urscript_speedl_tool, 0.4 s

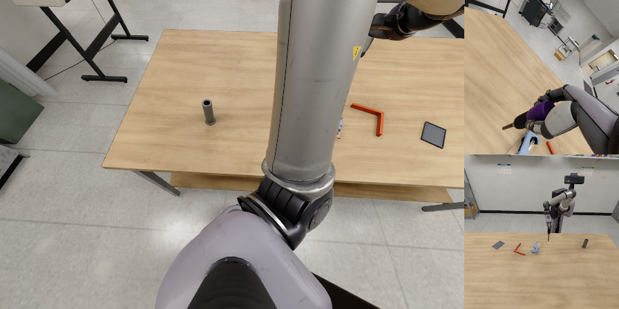R 312 275 422, -11 99 0, 3 1 100, 26, tips 14 18 105, 20 55 105, 4 58 105, -8 36 47. Base. Head -40 64. Camera 559, 0 90 44, 100 0 0

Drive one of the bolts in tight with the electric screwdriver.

speedl(in_tool([-0.221, 0.014, -0.003, -0.10, 0.00, 0.81]), a=5)
rq_move(220)
set_thumb([0.000, 0.000, 0.000])
set_index([0.000, 0.000, 0.000])
set_middle([0.000, 0.000, 0.000])
set_ring([0.000, 0.000, 0.000])
set_base([0.000, 0.000, 0.000])
set_head([0.00, 0.00])
